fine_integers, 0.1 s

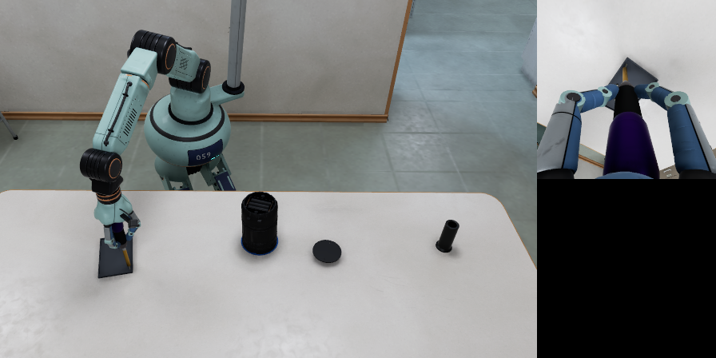R 407 -440 125, 3 -3 -100, -25 -97 2, 22, tips 0 -20 146, 16 10 146, -15 9 146. Base. Camera 1341 -573 1109, -62 41 -66, 54 84 1
40708,-43988,12538,30941,-3989,482,2188,0,-1967,14591,1648,1007,14633,-1510,948,14570,0,0,0

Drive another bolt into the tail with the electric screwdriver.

41487,-43633,12538,30700,-5467,465,2527,0,1294,12536,-2258,-1387,11035,2081,-1068,11470,1,6,0
